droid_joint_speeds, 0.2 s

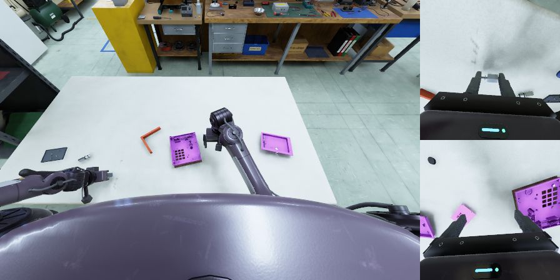R joints 7 -4 -26 98 -1 -107 27, 442 -38 142, 0 0 -100, 0 100 0, 110. L joints 34 92 -93 97 -11 -14 99, 319 540 39, 34 14 -93, -18 98 8, 38. Torso joints 821. Base. Head 0 60. Camera 120 3 755, 50 0 -87, 0 -100 0

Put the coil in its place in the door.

[0.00, 0.00, 0.00, 0.00, 0.00, 0.00, 0.00, 0.00, -0.09, 0.00, 0.00, 0.21, 0.21, -0.60, -1.25, 0.70, 0.000, 0.000, 0.000, 0.00, 0.00, 0.00]
